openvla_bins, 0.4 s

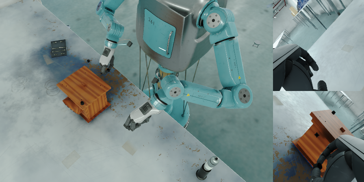R -151 -105 1219, -2 62 79, -54 65 -53, 4, tips 18 33 106, 18 60 107, 6 45 63. L 0 138 898, -14 66 74, 83 -33 45, 15, tips 17 -26 106, 18 -68 108, 6 -44 74. Base. Camera 1042, 1 -59 -80

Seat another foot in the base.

96 106 87 128 128 128 2 128 128 128 128 128 128 128 128 128 128 128 128 128 128 128 42 128 128 128 128 128 128 128 128 128 128 128 128
